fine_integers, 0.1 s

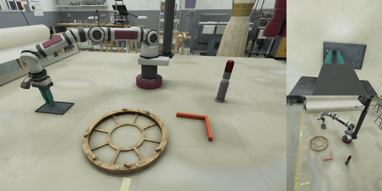R 348 -451 22, -11 -7 -99, 0 100 -7, 14. Camera 882 136 418, -85 -17 -49, -19 98 -1
34758,-45084,2192,-101,-30322,1053,1402

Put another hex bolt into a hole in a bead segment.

34756,-45082,1692,-102,-30337,1076,1402
